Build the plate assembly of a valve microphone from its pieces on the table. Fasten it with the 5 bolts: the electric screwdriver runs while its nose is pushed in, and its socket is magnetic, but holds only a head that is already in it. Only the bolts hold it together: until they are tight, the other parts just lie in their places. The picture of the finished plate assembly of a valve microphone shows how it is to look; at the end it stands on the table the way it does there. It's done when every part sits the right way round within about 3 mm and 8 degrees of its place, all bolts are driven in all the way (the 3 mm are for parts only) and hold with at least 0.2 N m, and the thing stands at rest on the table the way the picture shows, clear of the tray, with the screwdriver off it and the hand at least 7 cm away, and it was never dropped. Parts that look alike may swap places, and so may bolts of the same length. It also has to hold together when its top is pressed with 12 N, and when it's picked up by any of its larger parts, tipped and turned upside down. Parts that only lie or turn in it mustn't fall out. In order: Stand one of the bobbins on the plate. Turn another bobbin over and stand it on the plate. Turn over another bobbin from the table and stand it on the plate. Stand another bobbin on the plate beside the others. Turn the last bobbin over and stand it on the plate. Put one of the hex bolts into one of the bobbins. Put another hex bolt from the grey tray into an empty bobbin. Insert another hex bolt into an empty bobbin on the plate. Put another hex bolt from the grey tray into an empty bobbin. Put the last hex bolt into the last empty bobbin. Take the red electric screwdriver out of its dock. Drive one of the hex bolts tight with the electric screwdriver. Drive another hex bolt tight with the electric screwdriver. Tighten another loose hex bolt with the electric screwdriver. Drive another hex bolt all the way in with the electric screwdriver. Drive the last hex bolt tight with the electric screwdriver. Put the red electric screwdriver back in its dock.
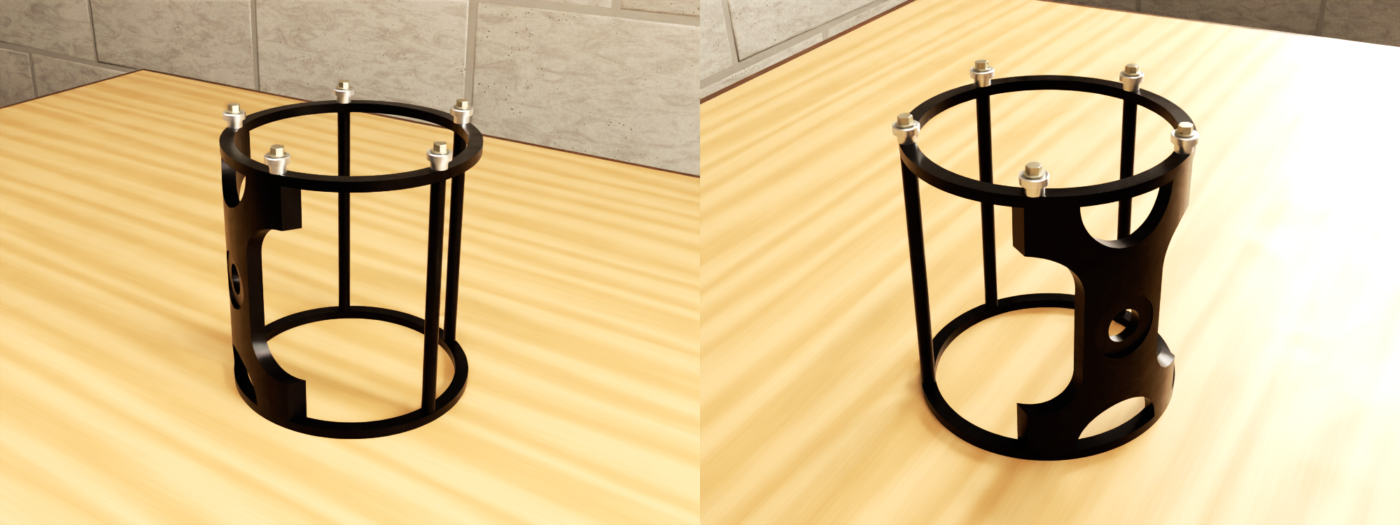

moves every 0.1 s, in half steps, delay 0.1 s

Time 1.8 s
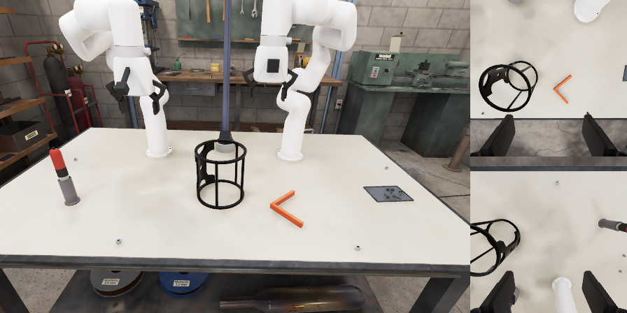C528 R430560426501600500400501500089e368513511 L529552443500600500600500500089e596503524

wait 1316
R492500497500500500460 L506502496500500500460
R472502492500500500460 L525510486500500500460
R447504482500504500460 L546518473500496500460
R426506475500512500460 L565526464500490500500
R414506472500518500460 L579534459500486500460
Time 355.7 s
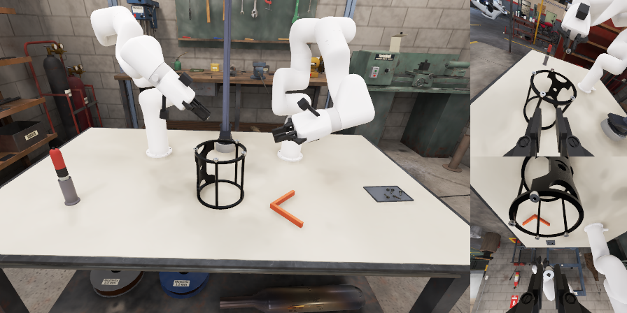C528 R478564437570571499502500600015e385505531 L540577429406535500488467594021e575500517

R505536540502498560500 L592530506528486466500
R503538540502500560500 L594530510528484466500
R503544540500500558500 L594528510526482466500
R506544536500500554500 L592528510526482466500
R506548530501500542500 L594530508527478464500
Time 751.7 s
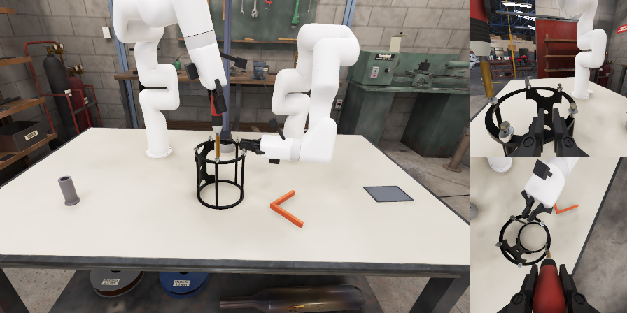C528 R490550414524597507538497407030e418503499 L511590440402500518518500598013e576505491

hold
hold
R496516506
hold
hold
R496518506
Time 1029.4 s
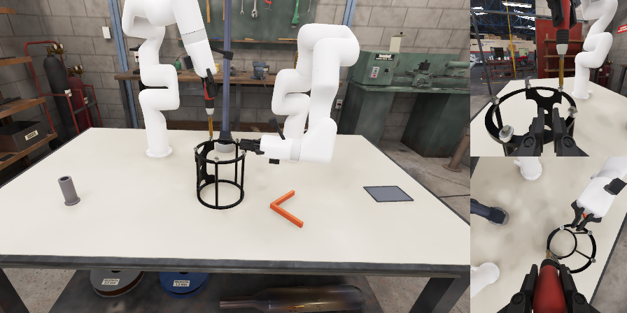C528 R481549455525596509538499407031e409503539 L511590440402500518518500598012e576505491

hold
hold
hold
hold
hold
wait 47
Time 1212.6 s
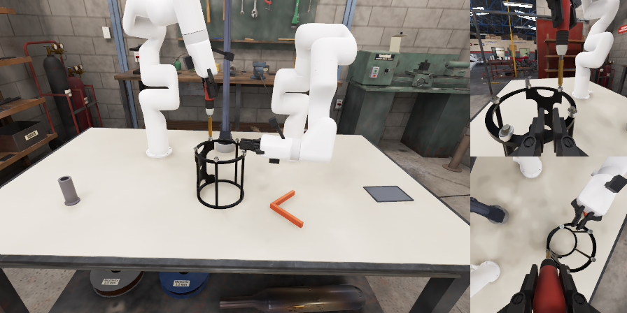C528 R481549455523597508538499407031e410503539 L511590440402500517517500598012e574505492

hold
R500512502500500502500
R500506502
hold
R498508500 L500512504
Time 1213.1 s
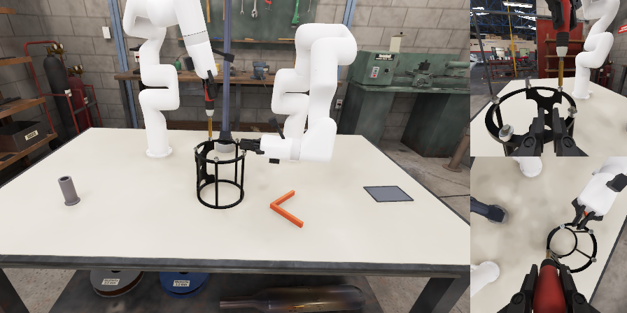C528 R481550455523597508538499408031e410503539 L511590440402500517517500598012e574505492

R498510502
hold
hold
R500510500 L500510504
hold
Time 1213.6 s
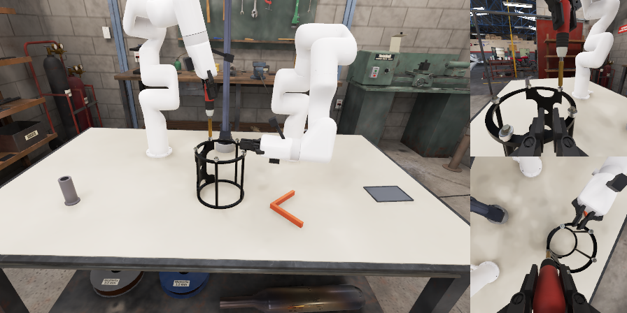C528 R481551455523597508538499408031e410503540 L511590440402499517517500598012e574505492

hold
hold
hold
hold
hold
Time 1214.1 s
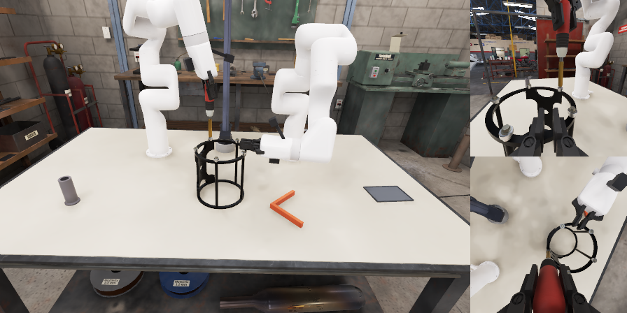C528 R481551455523597508538499408031e410503539 L511590440402500517517500598012e574505492

hold
hold
hold
hold
hold
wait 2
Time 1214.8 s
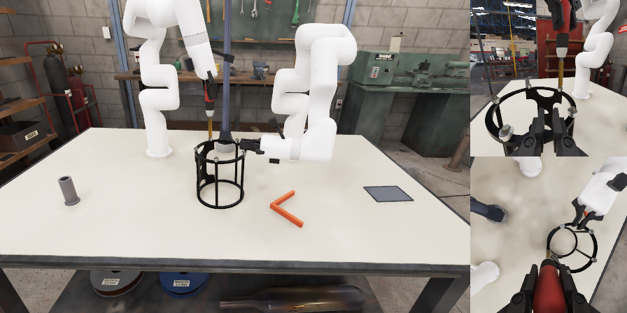C528 R481551455523597508538499408031e410503539 L511590440402500517517500598012e574505492

hold
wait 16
R498512502
hold
R498512502
hold
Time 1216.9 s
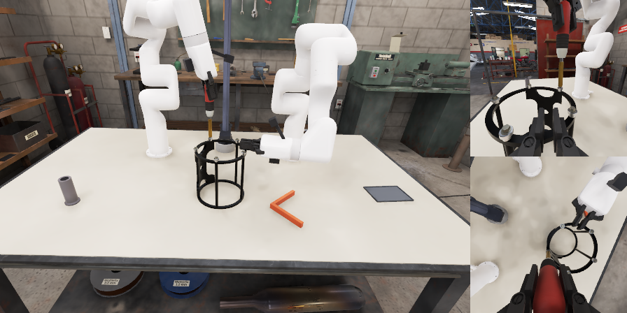C528 R481551455523597508538499408031e410503540 L511590440402500517517500598012e574505492

R498514500
hold
R498514502
hold
R500514502
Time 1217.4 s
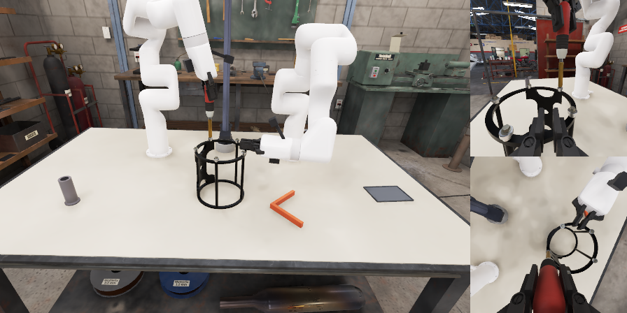C528 R481552455523597508538499408031e410503540 L511590440402500517517500598012e574505492

L500512504
hold
R498514502
hold
L500510504
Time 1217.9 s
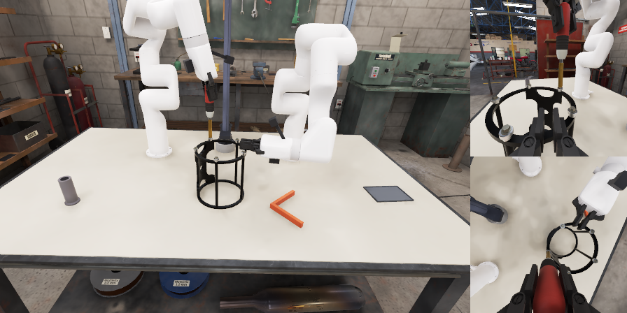C528 R481552455523597508538499408031e410503540 L511590440402499517517500598012e574505492

hold
R498514502
hold
R498514502
hold
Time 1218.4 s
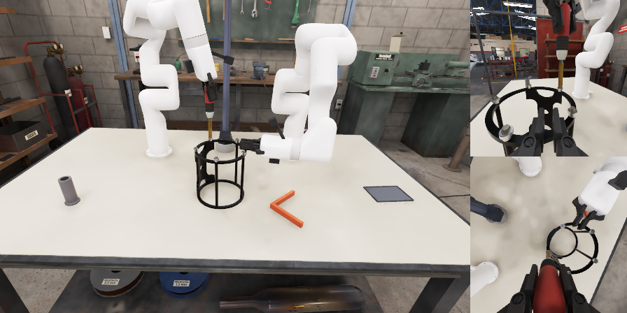C528 R481552455523597508538499408031e410503540 L511590440402500517517500598012e574505492

hold
R498514502
hold
R498514502
hold
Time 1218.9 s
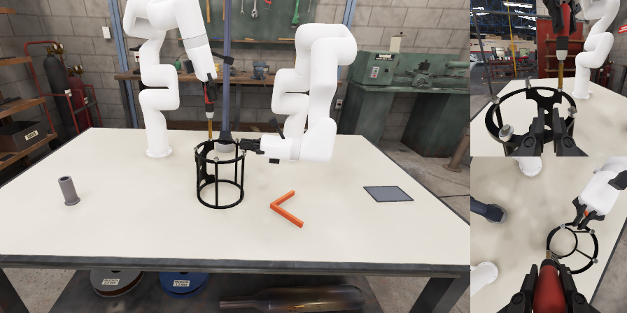C528 R481552455523597508538498408031e410503540 L511590440402500517517500598012e574505492

L500512504
R498516502
hold
hold
L500510504
hold
hold
hold
Re510502505
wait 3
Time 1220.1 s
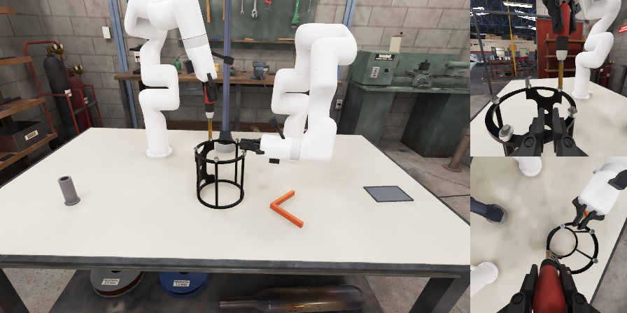C528 R481552455523597508538499408031e411503540 L511590440402500517517500598012e574505492

hold
hold
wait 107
R500510500
R500504500
R500496498
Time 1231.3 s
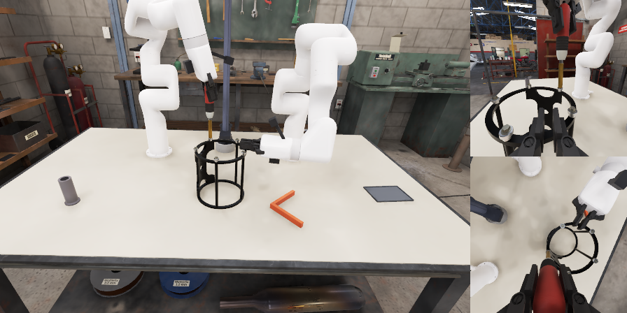C528 R481552455523597508538499407031e411503540 L511590440401500517517500599012e574505492

R498490498
R498482498
R498470500 L500512504
R496460498
R492458497
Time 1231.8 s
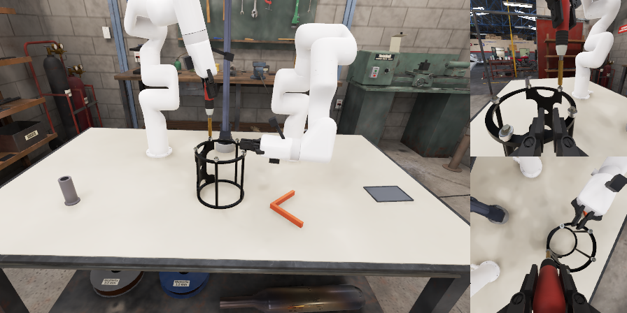C528 R481548455523597508538499408031e412503539 L511590440402499517517500598012e574505492

R467462490
R435476484500498500500 L500510504
R410492474
R404502471502496500500
R404508471
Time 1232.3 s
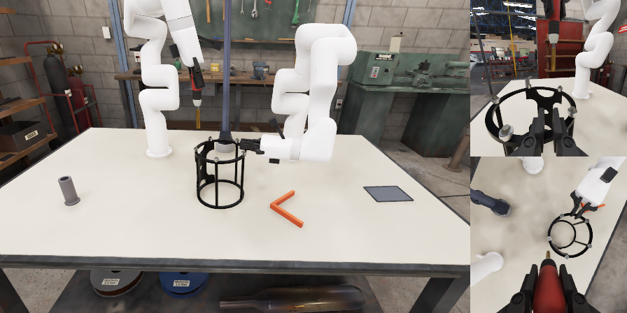C528 R469541451523597508539499408031e411503540 L511590440402500517517500598012e574505492

R406512471500496500500
R404512471
R404514471500498502500
R404516471500496502500
R406518469
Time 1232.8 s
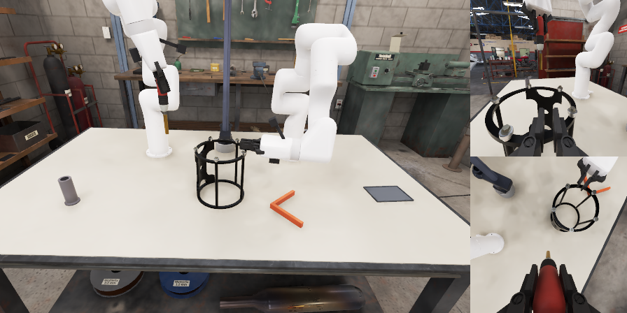C528 R442544443522597509542499409031e410503540 L511590440402500517517500598012e574505492

R404518467500496500500
R404516469
R406516471500496502500
R404518471
R404524471500496500500
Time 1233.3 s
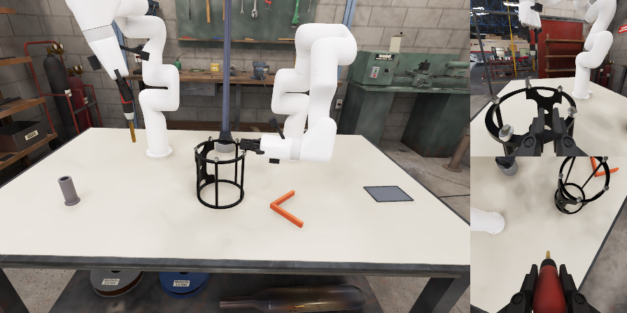C528 R416549435522597510545499411031e409501533 L511590440402500517517500598012e574505492

R404524473
R403526475500498500500
R404524473500496502500
R404526471
R404530469500498500500
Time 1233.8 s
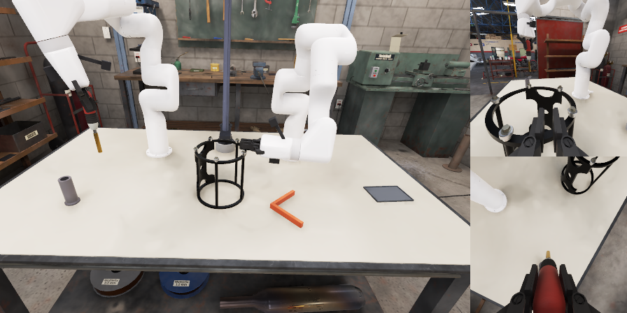C528 R389556428522597511548499412031e407500522 L511590440402500517517500598012e574505492

R410530472
R419532476500498500500
R431534483500498502500
R443538488
R466532492
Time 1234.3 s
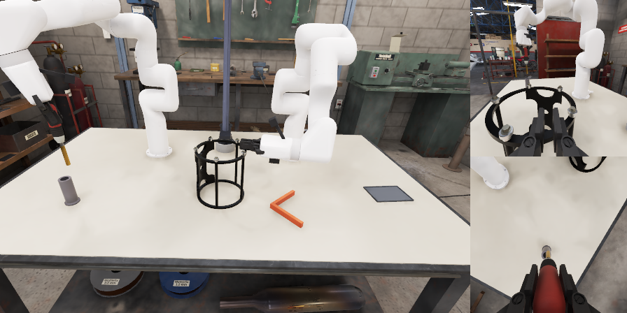C528 R365566421522597512550500413031e403501507 L511590440402500517517500598012e574505492

R486530497
R498520500
hold
hold
hold
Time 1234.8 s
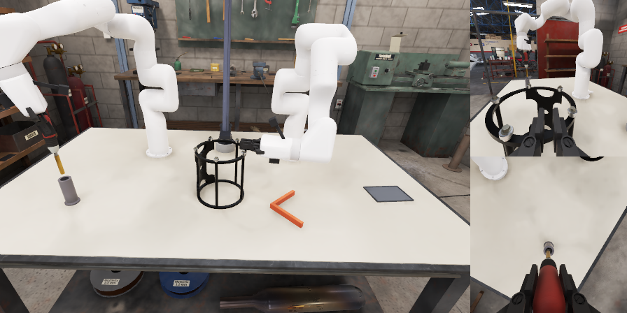C528 R361573420521597512550500413031e402502504 L511590440402500517517500598012e574505492

hold
hold
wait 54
R500506498
R500520498
R502536498
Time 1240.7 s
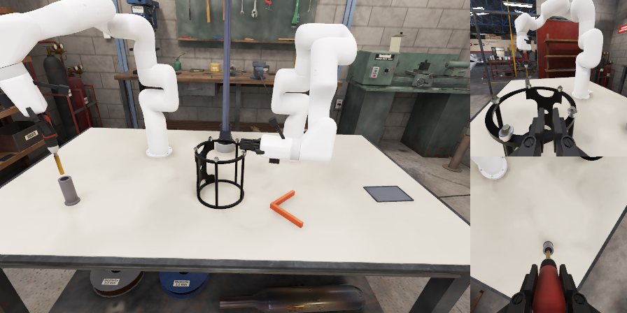C528 R361573420521597511550499413031e402502504 L511590440402500517517500598012e574505492

R502546498
R500552500498500502500
R498556502
R500550500
R500544500500500500500
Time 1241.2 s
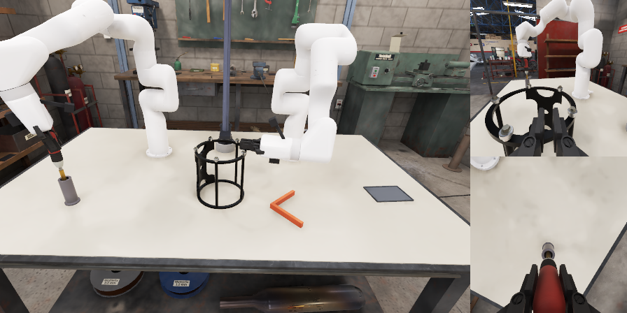C528 R361587420520597511550499413031e401502502 L511590440402500517517500598012e574505492

R500540500
R500530502
R500518500
hold
R500502500
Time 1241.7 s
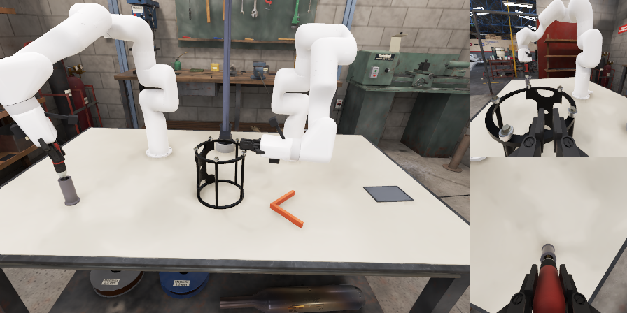C528 R361596420521597511550499413031e401503500 L511590440402500517517500598012e574505492

hold
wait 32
R500502500
R502506500
R502510500
R500510500
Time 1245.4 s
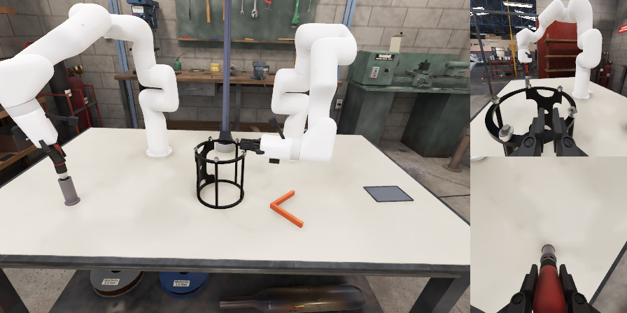C528 R361597420521597511550499413031e401503500 L511590440402500517517500599012e574505492

R498510500
R498510500
R500508500
hold
R500502500
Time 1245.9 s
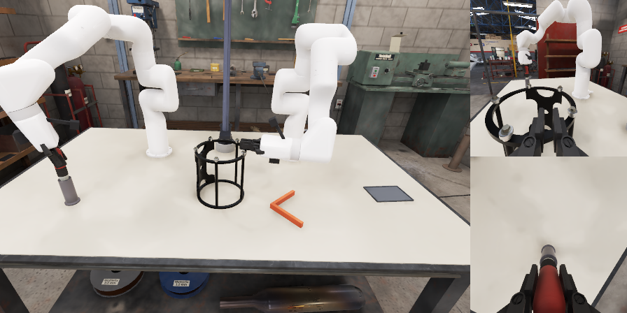C528 R361600420521597511550499413031e401503499 L511590440402500517517500599012e574505492

R500504500
R500504500
hold
hold
R500498500
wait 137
R500500500500500500519
hold
hold
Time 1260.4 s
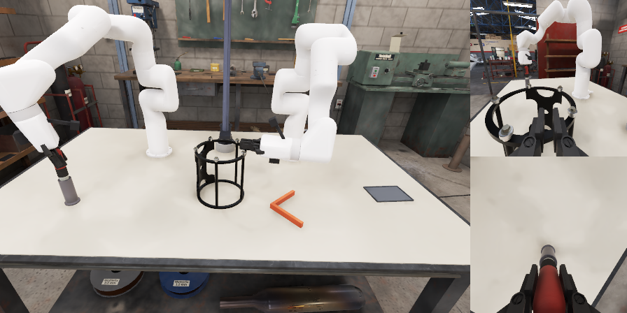C528 R361600420520597511550499413031e401503499 L511590440401500517517500599012e574505492

hold
hold
hold
hold
R500486500 L500496504
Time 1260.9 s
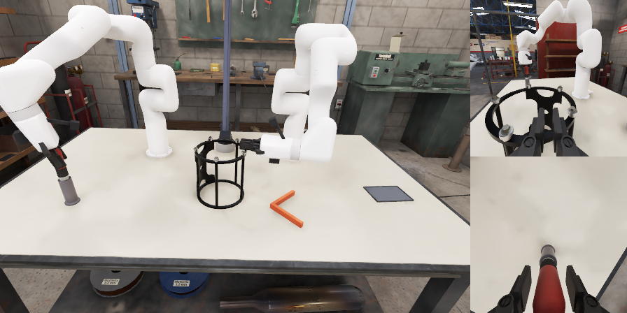C528 R361600420520597511550499413050e401503499 L511590440401500517517500599012e574505492

R500464500 L502480504
R498442498 L518462497
R500436500 L541454489
R500436500 L561460486
R500444500 L571470487
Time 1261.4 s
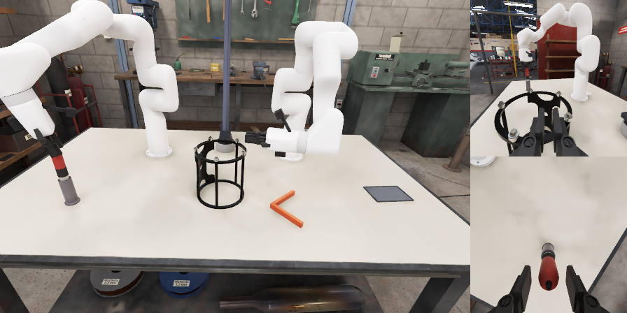C528 R361588420520597511550499413050e401502502 L517583439401500517517500599012e575503498

R502458500 L575478487
R502470500 L571482487
R500482500 L567488489
L555492490
L543494491
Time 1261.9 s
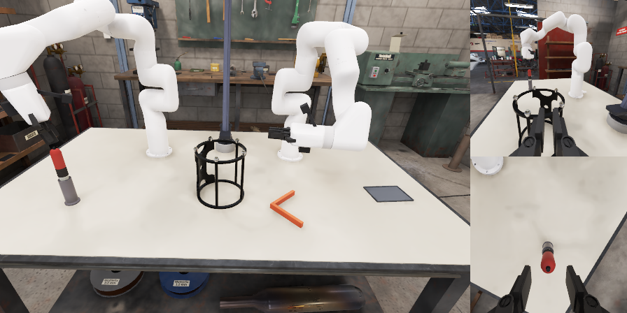C528 R361579420520597511550499413050e402502504 L536578436401501517517500599012e579503498

L532494494
L518498499
hold
L500500500
hold
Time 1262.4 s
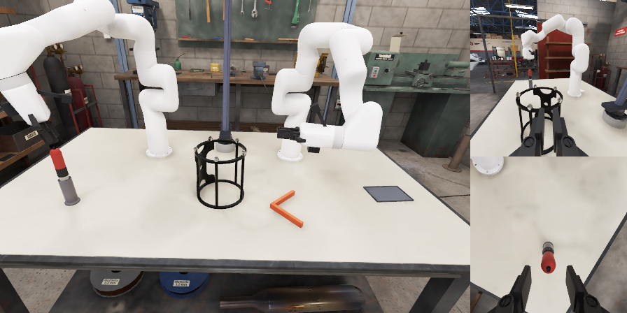C528 R361579420520597511550499413050e402502504 L542577435401500517517500599012e581504496

hold
hold
hold
hold
hold
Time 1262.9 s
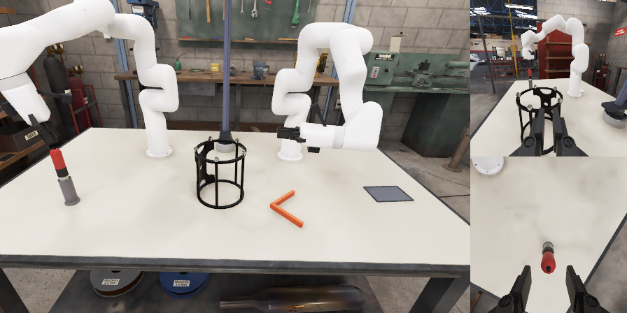C528 R361579420520597511550499413050e402502504 L542577435402500517517500598012e581504496

hold
hold
hold
hold
hold
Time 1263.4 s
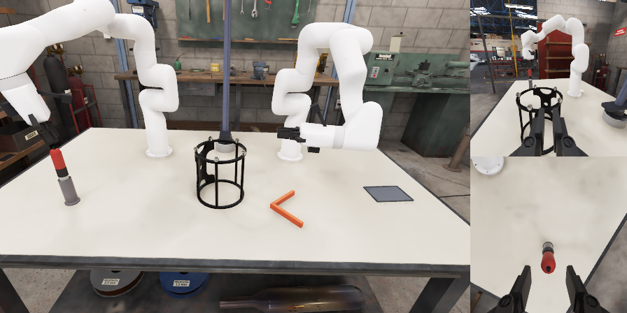C528 R361579420520597511550499413050e402502504 L542577435402500517517500598012e581504496

done
